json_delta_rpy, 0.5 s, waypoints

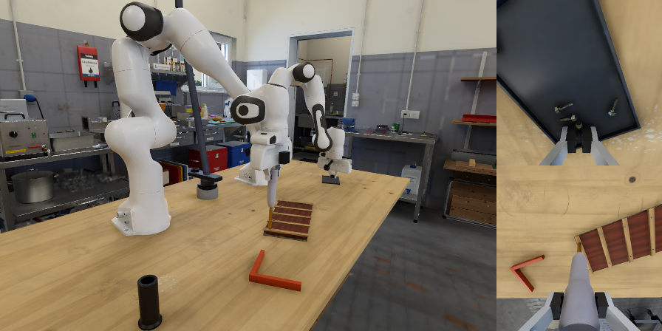R 435 -146 215, 1 0 -100, 0 100 0, 34. L 343 703 15, 0 0 -100, -100 9 0, 6. Camera 904 -931 464, -57 79 -23, 81 59 2

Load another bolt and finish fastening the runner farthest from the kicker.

{"right": {"position": {"x": -1.0, "y": 0.1, "z": -5.1}, "rotation": {"roll": -0.1, "pitch": 0.1, "yaw": 0.0}, "grip": 0.31}, "left": {"position": {"x": -0.1, "y": 0.0, "z": 0.1}, "grip": 0.00}}
